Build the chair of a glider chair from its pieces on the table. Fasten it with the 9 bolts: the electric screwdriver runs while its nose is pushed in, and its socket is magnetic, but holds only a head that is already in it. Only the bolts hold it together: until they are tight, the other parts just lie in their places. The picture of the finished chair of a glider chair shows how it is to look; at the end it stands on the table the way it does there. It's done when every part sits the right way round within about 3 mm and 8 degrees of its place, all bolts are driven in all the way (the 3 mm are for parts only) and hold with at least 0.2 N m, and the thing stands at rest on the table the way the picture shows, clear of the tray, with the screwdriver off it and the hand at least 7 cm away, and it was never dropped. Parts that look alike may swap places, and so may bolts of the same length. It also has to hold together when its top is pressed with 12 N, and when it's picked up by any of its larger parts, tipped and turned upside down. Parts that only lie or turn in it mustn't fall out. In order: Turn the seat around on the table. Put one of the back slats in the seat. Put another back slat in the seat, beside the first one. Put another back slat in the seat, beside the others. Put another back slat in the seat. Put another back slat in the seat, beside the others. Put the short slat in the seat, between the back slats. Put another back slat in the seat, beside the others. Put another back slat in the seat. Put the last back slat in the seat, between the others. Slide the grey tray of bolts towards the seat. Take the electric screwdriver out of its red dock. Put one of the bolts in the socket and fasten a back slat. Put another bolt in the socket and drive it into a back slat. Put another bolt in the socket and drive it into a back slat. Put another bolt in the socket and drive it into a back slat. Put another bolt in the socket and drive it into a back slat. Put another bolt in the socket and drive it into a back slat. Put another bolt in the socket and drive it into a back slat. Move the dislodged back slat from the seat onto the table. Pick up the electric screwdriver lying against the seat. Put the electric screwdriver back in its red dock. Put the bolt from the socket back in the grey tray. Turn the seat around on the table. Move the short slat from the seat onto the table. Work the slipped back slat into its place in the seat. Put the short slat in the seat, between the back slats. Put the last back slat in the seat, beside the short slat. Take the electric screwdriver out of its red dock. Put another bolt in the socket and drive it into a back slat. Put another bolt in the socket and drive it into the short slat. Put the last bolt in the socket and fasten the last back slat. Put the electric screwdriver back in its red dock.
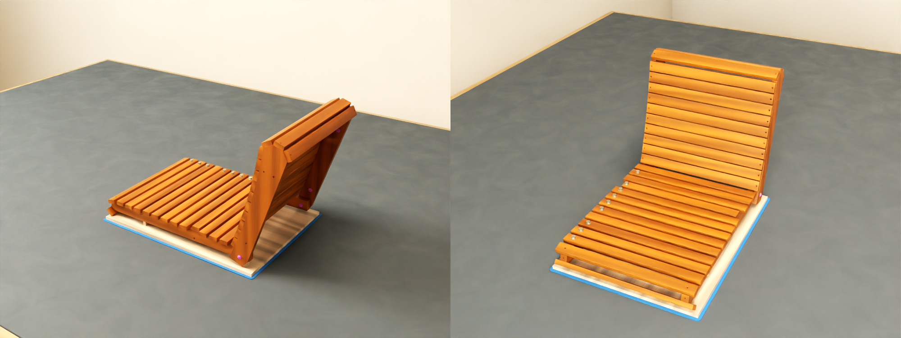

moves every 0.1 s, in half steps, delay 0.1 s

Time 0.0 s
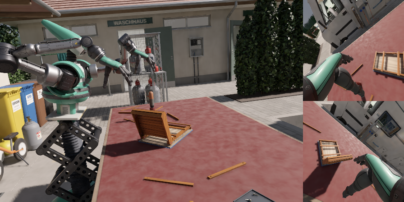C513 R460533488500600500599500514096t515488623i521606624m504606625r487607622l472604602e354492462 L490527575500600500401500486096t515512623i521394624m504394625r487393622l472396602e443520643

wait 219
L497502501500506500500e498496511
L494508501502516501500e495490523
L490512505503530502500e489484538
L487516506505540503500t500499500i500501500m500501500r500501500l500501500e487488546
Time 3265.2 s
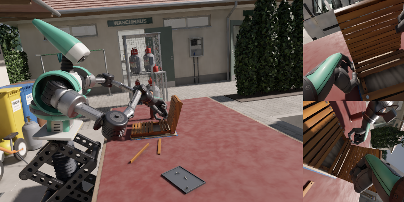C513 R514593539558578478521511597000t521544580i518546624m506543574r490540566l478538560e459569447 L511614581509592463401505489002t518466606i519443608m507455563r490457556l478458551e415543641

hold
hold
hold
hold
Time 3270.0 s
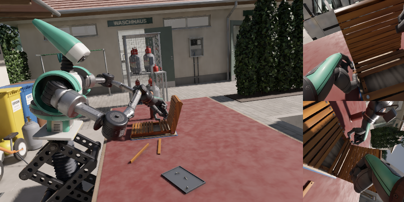C513 R514593539558578478521511597000t521544580i518546624m506543574r490540566l478538560e459569447 L511614582509592463401505489009t518471606i519439608m507455563r490457556l478458551e415543641

L500500512t499497500m500501506r500502506l500501503
L501500510r500501504l500501503
L500500507i499499499m499500506r500502506l501502506
Lm499500506r500501505l500501503
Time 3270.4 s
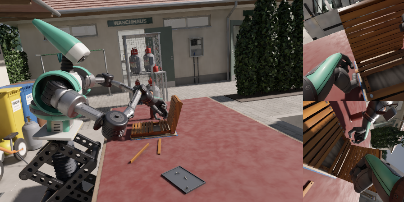C513 R514593539558578478521511597000t521544580i518546624m506543574r490540566l478538560e459569447 L511614584509592463401505489007t518469606i519438608m507456568r490458560l478459553e414543642

Ll500500503
Lm500500502l500500502
Li500501500m500500501r500500501l501501503
Lm500500501
hold
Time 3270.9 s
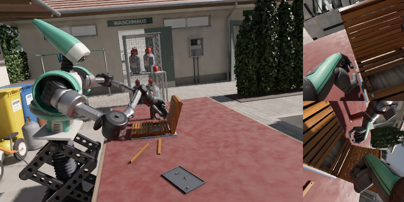C513 R514593539558578478521511597000t521544580i518546624m506543574r490540566l478538560e459569447 L511614584509592463401505489006t518468606i518437608m506456573r490460565l479461559e414543642

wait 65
L497500501t500495500i501505500
L493502503
L489504502500502500500t500496500i501505500
L487506501500508500500i500505500
L490508501500508500500i500505500
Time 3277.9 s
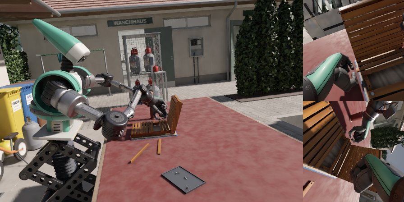C513 R514593539558578478521511597000t521544580i518546624m506543574r490540566l478538560e459569447 L510614585509592463401505489000t518464606i519442608m506456574r490460566l479461560e413543642

L493506500t500499500i500505500
L497504498500502500500t500498500i501504500
Lt500497500
Lt500496500
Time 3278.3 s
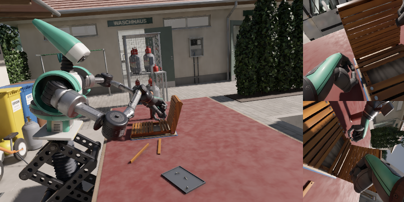C513 R514593539558578478521511597000t521544580i518546624m506543574r490540566l478538560e459569447 L509615585507592463400505493000t518463606i519447608m506456574r490460566l479461560e412543642

Lt500496500
Lt500500499i500502499
Lt500497498i500504497m500500499r500500499l500499499
Lt501496497i501506496m500500497r500500497l501500497
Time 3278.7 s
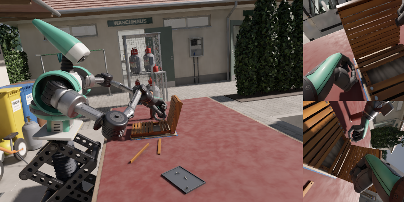C513 R514593539558578478521511597000t521544580i518546624m506543574r490540566l478538560e459569447 L509615585507592463400505494000t517460607i519448608m506456574r490460566l479461560e412543642

Li501505497l501500497
Lm500500497r500500497l501500497
Lm500500497r500500497l500500497
Lm500500497r500500497
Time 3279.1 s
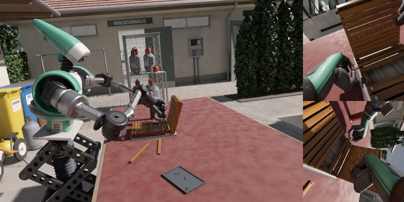C513 R514593539558578478521511597000t521544580i518546624m506543574r490540566l478538560e459569447 L509615584507592463400505494000t518460606i520449607m506456571r490460562l479461556e412543642

Lm500500497r500500497l500500498
L499500497m500500497r500499497l500499498
L499498494m500500497l500499498
L500498493m500500497r500499498l500499498
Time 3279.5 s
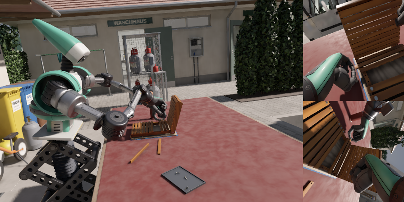C513 R514593539558578478521511597000t521544580i518546624m506543574r490540566l478538560e459569447 L509616584507592463400505494000t518460606i520449607m506456567r490459559l479460553e412543642

L502498494m500500497r500499498
L503500495m500499498l500499499
L505500496m500499498r499499499l500499499
L502500497r499499499l500499499
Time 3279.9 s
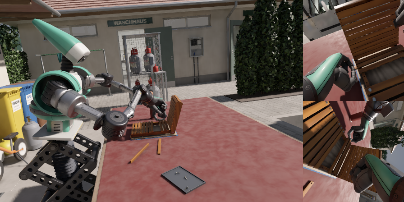C513 R514593539558578478521511597000t521544580i518546624m506543574r490540566l478538560e459569447 L509615583507592463400505494000t518460606i520449607m506456563r490458557l478459552e413543642

Lr499499499
L499498497r500499499
L501498496
hold
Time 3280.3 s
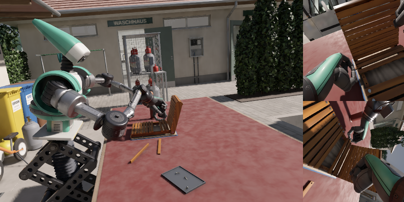C513 R514593539558578478521511597000t521544580i518546624m506543574r490540566l478538560e459569447 L509615583507592463400505494000t518460606i520449607m506455562r490457556l478458551e414543642

L501500496
L501500496
hold
L498500496
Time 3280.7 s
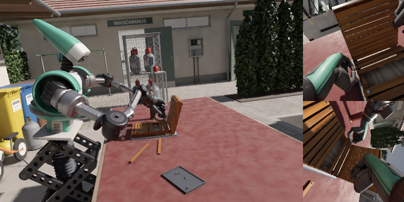C513 R514593539558578478521511597000t521544580i518546624m506543574r490540566l478538560e459569447 L510615582507592463400505494000t518460606i520449607m506455562r490457556l478458551e414543642

L498498496
L498498496
L499498497
L501500496
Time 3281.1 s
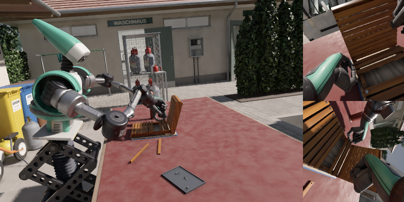C513 R514593539558578478521511597000t521544580i518546624m506543574r490540566l478538560e459569447 L509615581507592463400505494000t518460606i520449607m506455562r490457556l478458551e414544642

hold
hold
Ri500502501 L500500500
hold
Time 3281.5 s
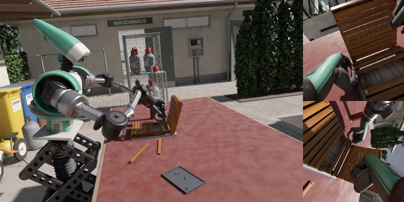C513 R514593539558578478521511597000t521544580i518545624m506543574r490540566l478538560e459569447 L509615581507592463400505494000t518460606i520450607m506455562r490457555l478458551e414544641

Ri500503501
hold
hold
hold
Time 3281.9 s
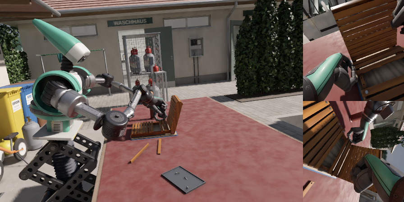C513 R514593539558578478521511597000t521544580i518548625m506543574r490540566l478538560e459569447 L509615581507592463400505494000t518460606i520450607m506455562r490457555l478458551e414544641

hold
hold
hold
hold
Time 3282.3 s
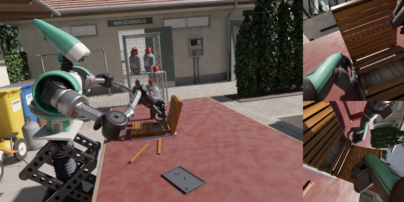C513 R514593539558578478521511597000t521544580i518548625m506543574r490540566l478538560e459569447 L509615581507592463400505494000t518460606i520450607m506455562r490457555l478458551e414544641

hold
hold
hold
hold
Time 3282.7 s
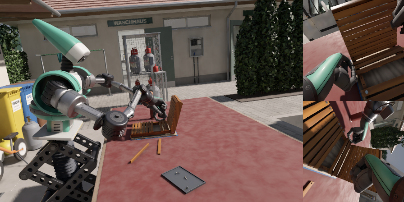C513 R514593539558578478521511597000t521544580i518548625m506543574r490540566l478538560e459569447 L509615581507592463400505494000t518460606i520450607m506455562r490457555l478458551e414544641

hold
hold
hold
hold
